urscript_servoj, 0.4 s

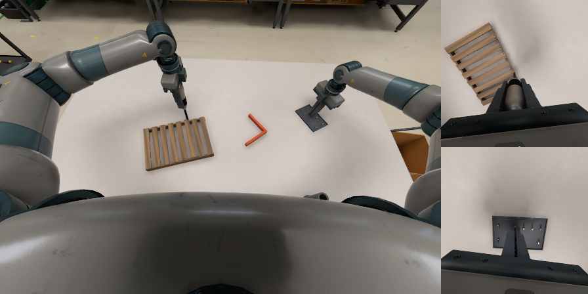R joints 64 52 -86 73 -101 70 89, 638 -469 15, 0 0 -100, -92 -39 0, 2. L joints 69 37 -76 106 -105 95 -26, 577 178 166, 0 0 -100, 100 -4 0, 36. Torso joints 768. Base. Camera 116 0 710, 42 1 -91, 2 -100 0
servoj([1.1232, 0.9054, -1.5067, 1.2661, -1.7541, 1.2137, 1.5541]) # right
rq_move(251) # right
servoj([1.2071, 0.6534, -1.3243, 1.8563, -1.8402, 1.6627, -0.4511]) # left
rq_move(184) # left
set_torso([0.768])
set_base([0.000, 0.000, 0.0000])

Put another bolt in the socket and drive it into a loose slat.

servoj([1.1610, 0.9315, -1.4991, 1.3191, -1.7456, 1.2623, 1.5656]) # right
rq_move(246) # right
servoj([1.2024, 0.6540, -1.3315, 1.8570, -1.8494, 1.6631, -0.4488]) # left
rq_move(254) # left
set_base([0.000, 0.000, 0.0002])
